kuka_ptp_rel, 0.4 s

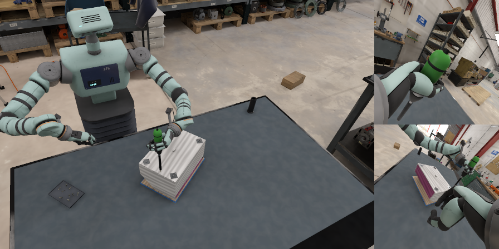R joints 59 57 -31 101 129 -93 13, 471 -149 296, -18 12 -98, 37 93 4, 5, tips 15 27 90, 15 52 91, 5 37 62. L joints 58 37 -24 72 121 -52 41, 639 78 365, -13 -96 -23, -98 16 -8, 0, tips 12 -35 103, 17 -40 104, 4 -38 102. Torso joints 266. Base. Camera 1314 -112 1151, -64 34 -69, 42 90 5

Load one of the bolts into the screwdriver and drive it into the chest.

R: PTP_REL {A1 -0.02, A2 0.05, A3 0.02, A4 0.13, A5 -0.01, A6 0.03, A7 0.07}
L: PTP_REL {A1 3.57, A2 -1.46, A3 -1.63, A4 -11.06, A5 1.89, A6 -2.89, A7 3.72}
